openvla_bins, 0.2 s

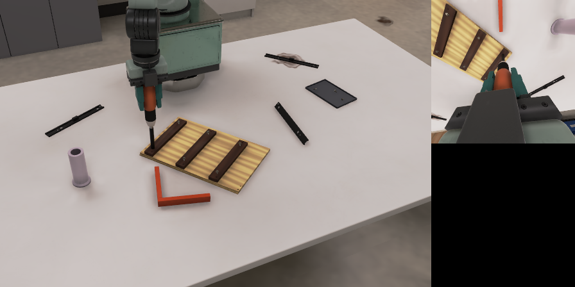R -172 -106 1260, -2 77 63, -95 19 -26, 35. Camera 884, 2 -78 -63

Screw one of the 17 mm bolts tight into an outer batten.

128 127 128 128 128 128 0
